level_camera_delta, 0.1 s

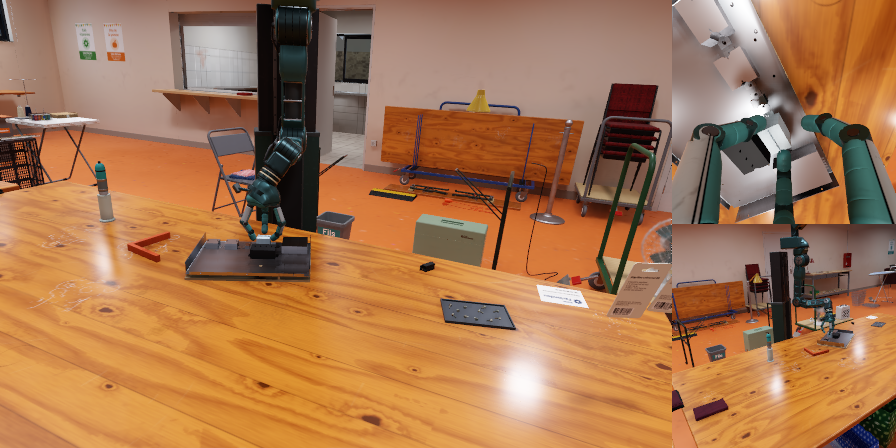R -187 439 1122, -2 100 4, 81 -1 58, 48, tips 0 -33 152, 28 16 153, -28 16 152. Base. Camera 494, 2 34 94, 100 -5 0

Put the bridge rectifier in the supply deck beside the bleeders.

R500480499500500500501t500500500i500500500m500500500 B500500500
